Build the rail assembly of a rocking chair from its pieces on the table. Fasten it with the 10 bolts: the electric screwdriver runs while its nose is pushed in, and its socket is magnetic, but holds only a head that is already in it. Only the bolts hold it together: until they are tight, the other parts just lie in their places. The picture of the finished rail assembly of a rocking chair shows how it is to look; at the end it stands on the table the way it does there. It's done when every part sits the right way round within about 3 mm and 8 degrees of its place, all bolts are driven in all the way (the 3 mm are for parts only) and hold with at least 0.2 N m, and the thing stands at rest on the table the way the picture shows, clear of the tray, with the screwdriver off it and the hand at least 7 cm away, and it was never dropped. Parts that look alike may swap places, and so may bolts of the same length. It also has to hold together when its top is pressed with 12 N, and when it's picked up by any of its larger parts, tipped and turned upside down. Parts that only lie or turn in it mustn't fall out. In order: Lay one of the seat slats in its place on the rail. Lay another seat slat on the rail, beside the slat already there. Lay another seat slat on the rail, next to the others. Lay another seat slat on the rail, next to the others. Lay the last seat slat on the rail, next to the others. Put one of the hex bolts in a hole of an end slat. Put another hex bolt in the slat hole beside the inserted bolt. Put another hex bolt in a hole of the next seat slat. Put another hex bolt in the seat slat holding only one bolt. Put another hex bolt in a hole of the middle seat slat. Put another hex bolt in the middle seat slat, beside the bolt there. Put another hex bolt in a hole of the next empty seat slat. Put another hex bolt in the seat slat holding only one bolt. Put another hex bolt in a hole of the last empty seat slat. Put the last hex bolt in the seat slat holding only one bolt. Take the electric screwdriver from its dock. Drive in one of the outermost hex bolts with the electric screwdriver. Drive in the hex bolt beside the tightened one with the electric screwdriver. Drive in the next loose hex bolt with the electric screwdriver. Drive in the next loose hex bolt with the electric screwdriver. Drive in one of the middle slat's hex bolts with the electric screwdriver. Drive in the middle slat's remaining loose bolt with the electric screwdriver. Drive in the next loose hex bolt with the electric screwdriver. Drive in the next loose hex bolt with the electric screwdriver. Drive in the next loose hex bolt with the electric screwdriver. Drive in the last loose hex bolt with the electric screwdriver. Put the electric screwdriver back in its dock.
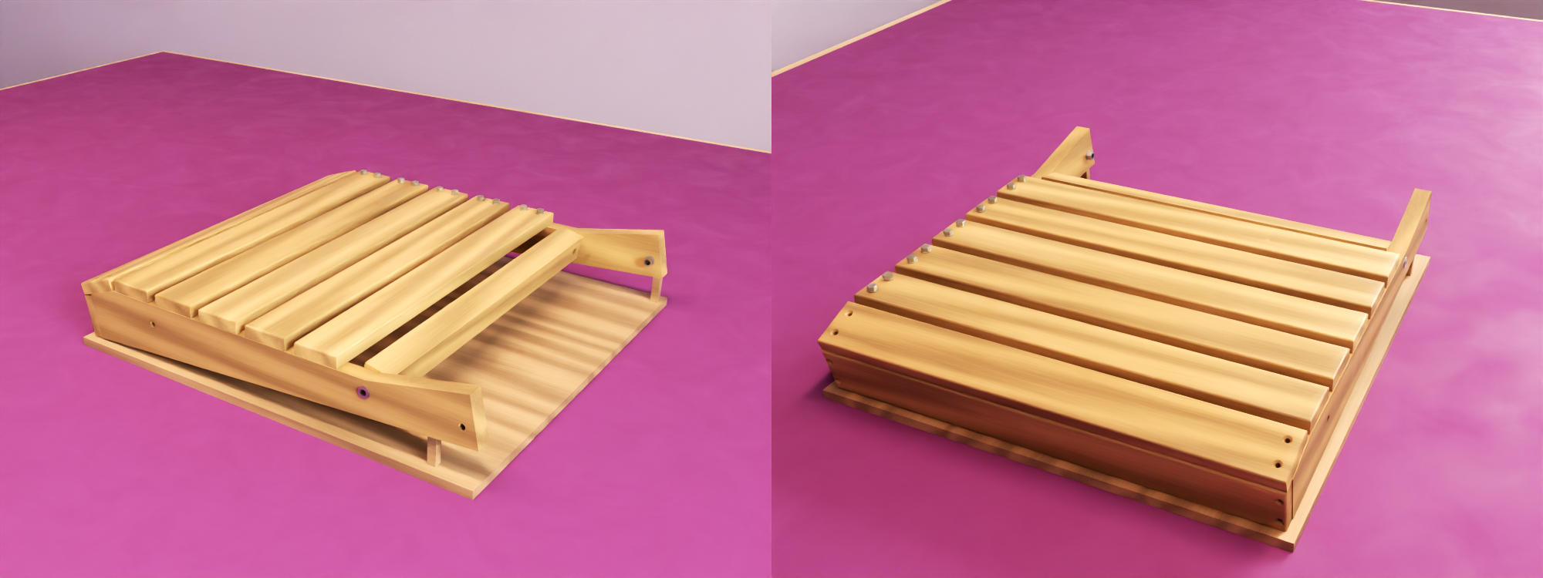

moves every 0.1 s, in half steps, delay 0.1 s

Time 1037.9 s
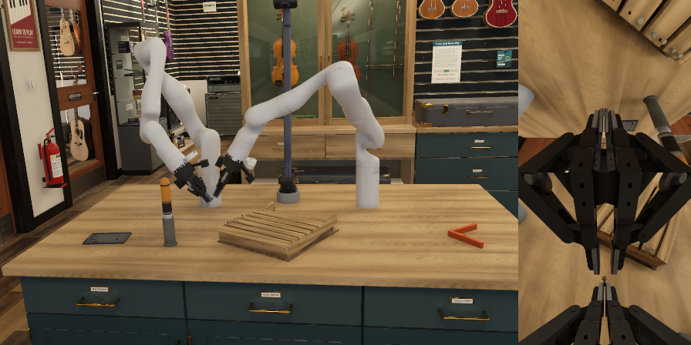C514 R446630672561579492485501401002e397494714 L455622672450586507486500401014e565524646

hold
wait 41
L497506503500502500500
L495512504
L494514505503502501500
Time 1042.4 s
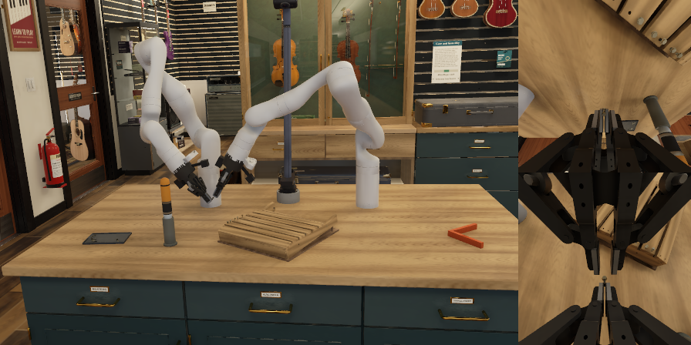C514 R446630672561579492485501401002e397494714 L455622672450586507486500401014e565524645

L495510502
L496508500
L496508500
L496506500
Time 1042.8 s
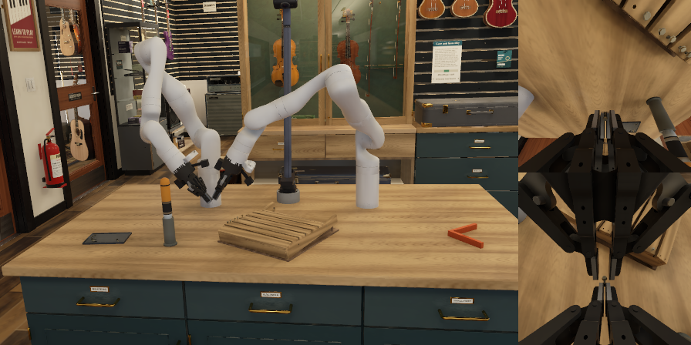C514 R446630672561579492485501401002e397494714 L453624673449586509485501401014e564526644

L496504502
hold
hold
L502500499500500500492
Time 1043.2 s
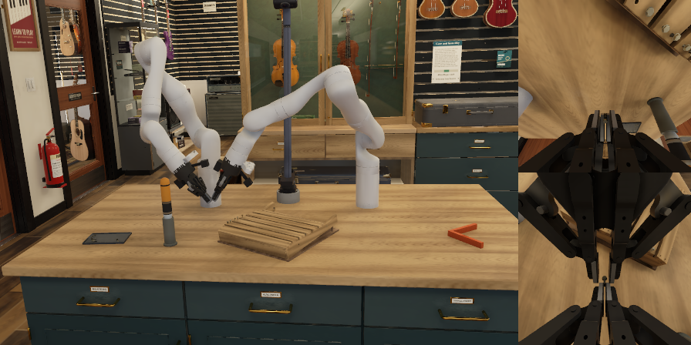C514 R446630672561579492485501401002e397494714 L453625673449586509485501401014e563527644

hold
hold
hold
hold
L500500500500500500497
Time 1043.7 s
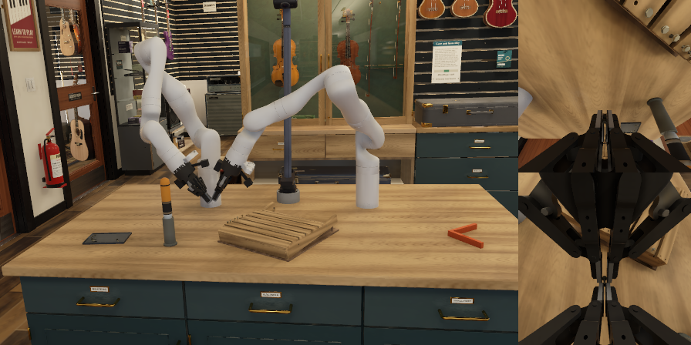C514 R446630672561579492485501401002e397494714 L453626673449586509485501401006e563527644

hold
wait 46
R500500500500500500514
R500500500500500500506
hold
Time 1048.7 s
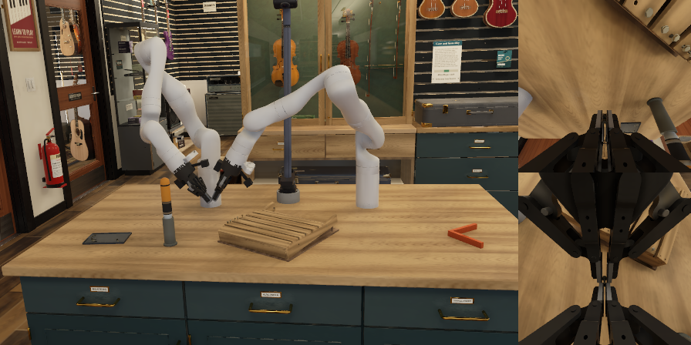C514 R446630672561579492485501401004e397494714 L453626673449586509485501401006e563527644

hold
hold
hold
R498498501
R492490501
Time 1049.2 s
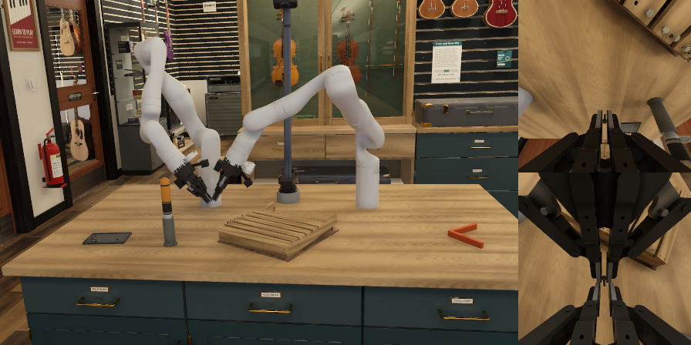C514 R446630672561579492485501401012e397494714 L453626673449586509485501401006e563527644

R483480501 L500498500
R468464506505506502500 L506490499
R454450514512516501500 L512478497
R448444517515524504500 L519470494504492494500
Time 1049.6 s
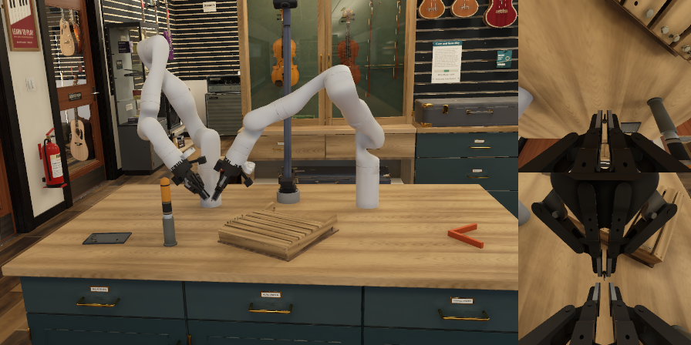C514 R443626673560580492484502401012e400492718 L453625673449586509485501401006e563526644

R451450518520528504500 L524468494508482488500
R453454517522530505500 L527472492511476484500
R455460516524532505500 L529484491512472482500
R456464515521532504500 L527492488511470480500
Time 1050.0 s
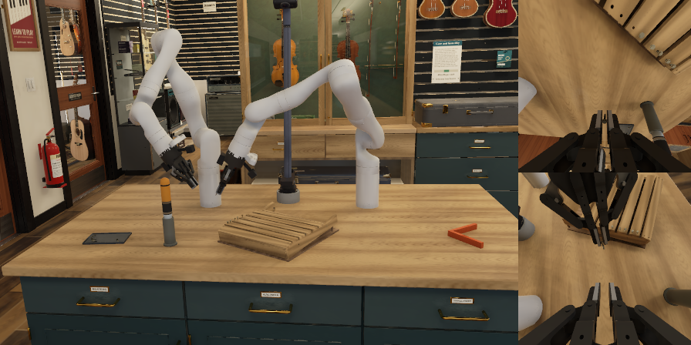C514 R432615677556583491465513407012e412485728 L458619672454589507496506400006e566522646

R457470512521532504497 L526498489509470481500
R457474511521532504500 L526502489507470482500
R457478511520532504500 L526504490507468482500
R458482510520534504500 L526506490507468482500
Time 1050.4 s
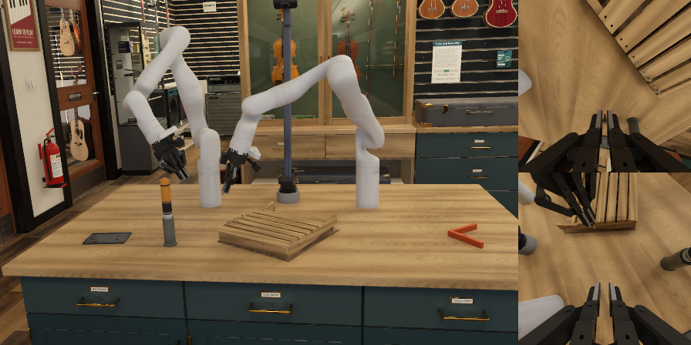C514 R423608680551586491443525422009e418483732 L464618669465594505519512403006e565518650

R458486508520534504500 L529510491507468482500
R457492506519532503500 L530510489505468482500
R459494505519532503500 L528510490503468483500
R460496503517534503500 L526512490503468481500
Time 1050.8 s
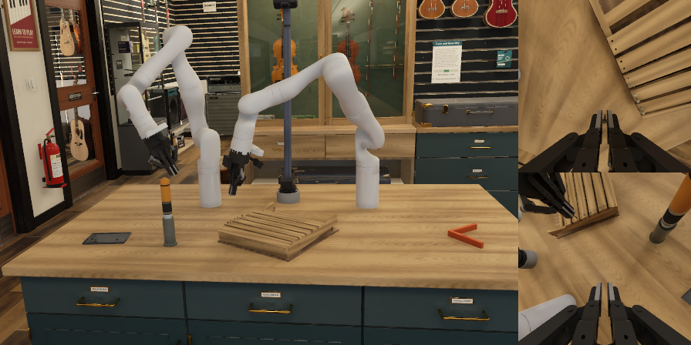C514 R412605683546588491424534445008e420483733 L470620666478598502546512412006e561516655

R461496500517534503500 L528518490503468481500
R458498499517534503500 L526522490501468482500
R458502499517534503500 L527528488501468482500
R460502498515534504500 L525528491500472485500
